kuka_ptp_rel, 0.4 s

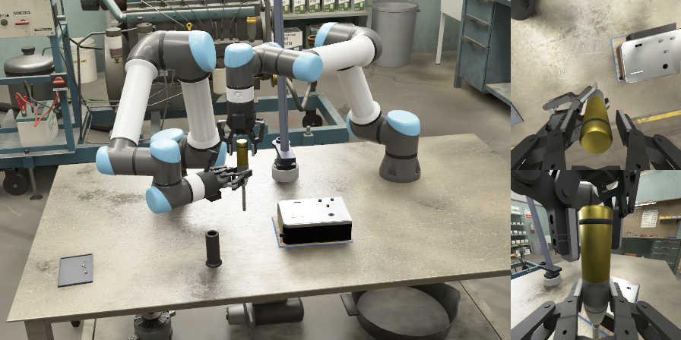R joints -15 21 101 33 45 1, 444 -208 245, -50 87 -1, 87 50 0, 33. L joints 48 32 53 85 90 33, 441 -203 317, 0 0 -100, 26 97 0, 58. Camera 2127 -376 1045, -90 11 -43, 14 99 -3

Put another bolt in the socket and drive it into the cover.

R: GRIP(23.1)
L: PTP_REL {A1 -0.04, A2 -0.35, A3 2.55, A4 2.21, A5 0.00, A6 -0.05}
